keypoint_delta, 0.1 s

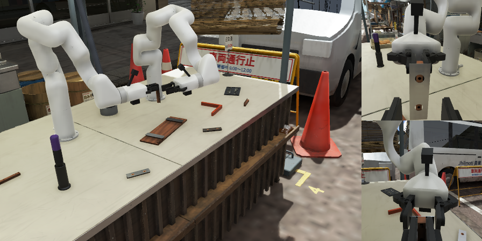R -151 522 1559, 85 -3 52, 52 -3 -85, 8. L -79 545 1600, -90 9 -44, -44 0 90, 44. Camera 757, -1 41 91, 100 3 0

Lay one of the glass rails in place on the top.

R501501517515486476504488488 L498500499
